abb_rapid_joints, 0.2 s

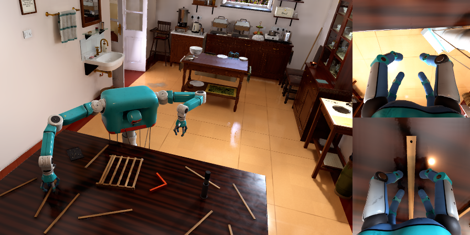R joints 49 84 -70 62 104 -67 -32, 420 -664 773, 1 0 -100, 95 31 1, 50, tips 0 -32 123, 32 0 123, 0 32 123, -32 0 123. L joints 69 82 -56 131 -83 90 -25, 349 301 930, 0 0 -100, -1 -100 0, 49, tips 0 32 123, 31 0 123, 0 -31 123, -31 0 123. Torso joints 379. Base. Camera 1869 -632 2069, -75 44 -49, 46 88 8
T_ROB_R: MoveAbsJ [48.8,84.1,-69.9,61.7,103.8,-67.0,-32.1], vmax, fine, tool0;
T_ROB_R: g_MoveTo 49.8;
T_ROB_R: Set_thumb [0.0,-31.6,123.4];
T_ROB_R: Set_index [31.5,0.0,123.1];
T_ROB_R: Set_middle [0.0,31.6,123.1];
T_ROB_R: Set_ring [-31.5,0.0,123.1];
T_ROB_L: MoveAbsJ [68.8,81.8,-56.4,131.2,-82.8,89.9,-24.8], vmax, fine, tool0;
T_ROB_L: g_MoveTo 49.5;
T_ROB_L: Set_thumb [0.0,31.7,123.4];
T_ROB_L: Set_index [31.4,0.0,123.0];
T_ROB_L: Set_middle [0.0,-31.1,122.9];
T_ROB_L: Set_ring [-31.1,0.0,122.9];
Set_torso [379.5];
Set_base [0.0,0.0,0.0];

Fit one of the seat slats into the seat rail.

T_ROB_R: MoveAbsJ [48.6,84.0,-69.9,61.6,103.9,-66.8,-32.3], vmax, fine, tool0;
T_ROB_R: g_MoveTo 45.7;
T_ROB_R: Set_thumb [0.0,-28.6,123.4];
T_ROB_R: Set_index [29.5,0.0,123.1];
T_ROB_R: Set_middle [0.0,28.6,123.1];
T_ROB_R: Set_ring [-29.5,0.0,123.1];
T_ROB_L: MoveAbsJ [68.8,81.7,-56.4,131.2,-82.8,90.0,-24.8], vmax, fine, tool0;
T_ROB_L: g_MoveTo 49.4;
T_ROB_L: Set_thumb [0.0,32.2,123.2];
T_ROB_L: Set_index [32.2,0.0,123.0];
T_ROB_L: Set_middle [0.0,-31.5,123.0];
T_ROB_L: Set_ring [-31.5,0.0,123.0];
